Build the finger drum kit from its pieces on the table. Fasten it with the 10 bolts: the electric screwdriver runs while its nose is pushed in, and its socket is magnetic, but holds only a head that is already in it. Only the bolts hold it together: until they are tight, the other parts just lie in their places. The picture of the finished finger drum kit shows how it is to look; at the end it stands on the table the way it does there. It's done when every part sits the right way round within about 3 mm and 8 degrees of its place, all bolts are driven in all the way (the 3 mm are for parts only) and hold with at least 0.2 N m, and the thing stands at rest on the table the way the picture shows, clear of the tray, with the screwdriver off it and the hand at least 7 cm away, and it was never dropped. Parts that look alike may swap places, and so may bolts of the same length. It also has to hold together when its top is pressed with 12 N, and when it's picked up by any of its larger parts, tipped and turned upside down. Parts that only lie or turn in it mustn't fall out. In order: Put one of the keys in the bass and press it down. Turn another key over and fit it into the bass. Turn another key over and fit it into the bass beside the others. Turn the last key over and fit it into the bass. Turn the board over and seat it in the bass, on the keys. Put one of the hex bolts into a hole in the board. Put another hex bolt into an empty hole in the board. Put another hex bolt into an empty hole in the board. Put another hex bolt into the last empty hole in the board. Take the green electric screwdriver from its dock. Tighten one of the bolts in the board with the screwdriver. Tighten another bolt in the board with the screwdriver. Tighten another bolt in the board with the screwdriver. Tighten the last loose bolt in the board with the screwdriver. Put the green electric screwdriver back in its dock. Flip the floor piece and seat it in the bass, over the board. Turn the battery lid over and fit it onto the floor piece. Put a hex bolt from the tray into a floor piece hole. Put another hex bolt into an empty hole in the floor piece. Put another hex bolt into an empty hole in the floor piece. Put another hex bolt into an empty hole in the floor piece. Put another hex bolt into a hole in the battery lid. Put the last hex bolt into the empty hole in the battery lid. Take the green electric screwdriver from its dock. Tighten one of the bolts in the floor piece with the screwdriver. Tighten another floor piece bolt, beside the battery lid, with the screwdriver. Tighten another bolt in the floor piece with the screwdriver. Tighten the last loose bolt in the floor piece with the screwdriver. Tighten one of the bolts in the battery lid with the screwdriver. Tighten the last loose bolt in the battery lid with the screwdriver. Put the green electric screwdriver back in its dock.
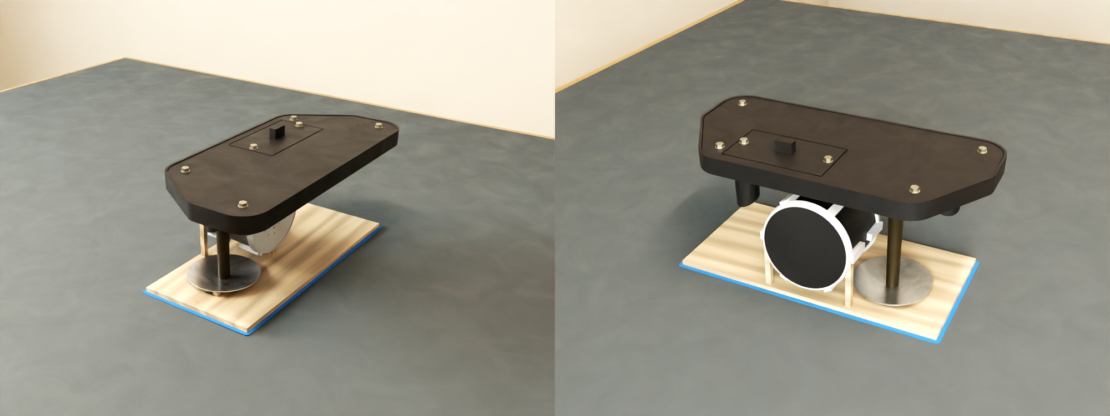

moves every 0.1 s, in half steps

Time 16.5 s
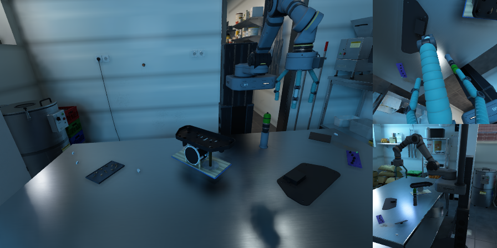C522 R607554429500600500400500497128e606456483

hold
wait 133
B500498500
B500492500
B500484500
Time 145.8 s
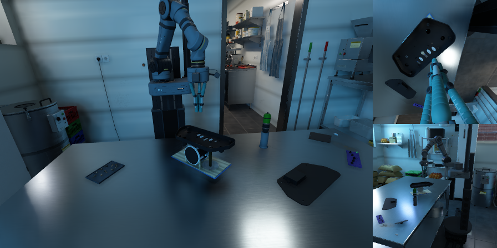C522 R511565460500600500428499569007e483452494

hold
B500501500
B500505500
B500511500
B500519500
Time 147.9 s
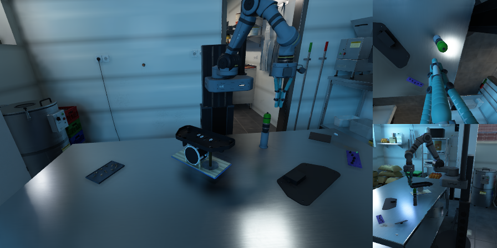C522 R613565463500600500428499569007e585452497

B501562500
B501559500
B501554500
B500549500
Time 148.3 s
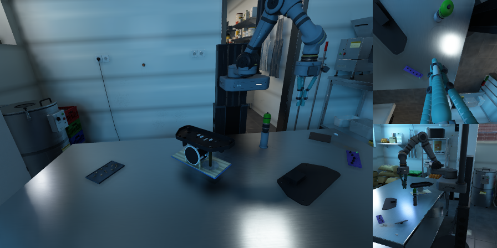C522 R639565464499600500428499569007e611452497

B500544500
B501537500
B501531500
B500524500
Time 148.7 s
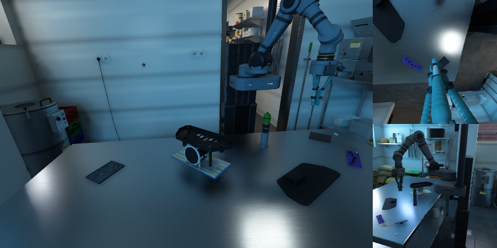C522 R657565464499600500428499569007e628452498

B500517500
B500509500
hold
hold
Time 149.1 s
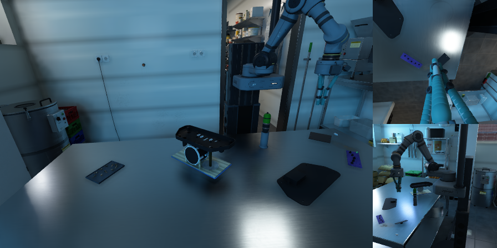C522 R661565464499600500428499569007e633452498

hold
hold
hold
hold
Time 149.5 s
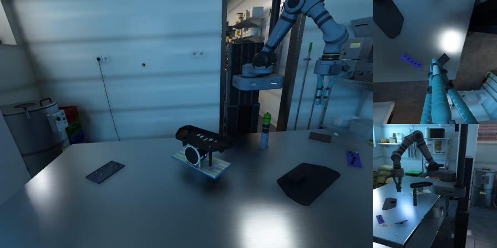C522 R661565464500600500428499569007e633452498

hold
hold
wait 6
R505500503500498500540
R514498508500492500540
